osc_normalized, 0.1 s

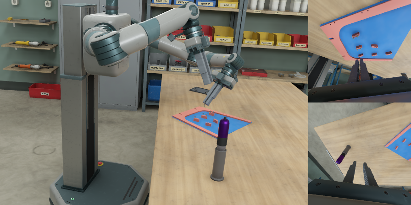R 585 -420 311, 40 -14 -91, 19 98 -6, 27. L 573 -13 93, -45 -46 -76, 82 -56 -14, 6. Base. Camera 640 -1650 632, -19 93 -33, 97 22 6

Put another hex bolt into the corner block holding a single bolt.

[0.000, 0.000, 0.000, 0.000, 0.000, 0.000, 0.57, -0.008, -0.020, -0.058, -0.007, -0.009, -0.016, 1.00, 0.000, 0.000, 0.000]
